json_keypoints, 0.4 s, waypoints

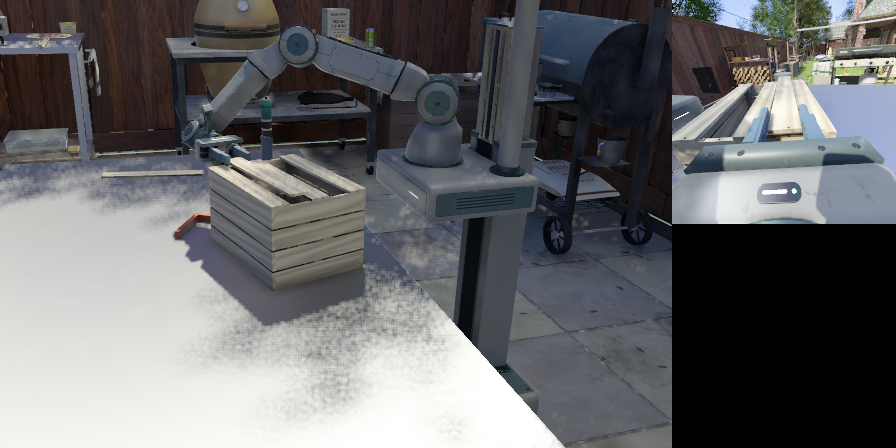R 591 28 208, -28 96 0, 96 27 1, 42. Base. Camera 855 1555 662, -30 -88 -37, -95 31 2
{"arm": {"points": [623.6, -87.2, 207.4, 560.7, 19.6, 207.4, 620.5, 36.7, 208.1]}, "base": [0.0, 0.0, 0.000]}

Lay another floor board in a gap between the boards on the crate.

{"arm": {"points": [621.8, -84.4, 205.3, 563.8, 23.8, 206.3, 613.9, 38.2, 206.4]}}
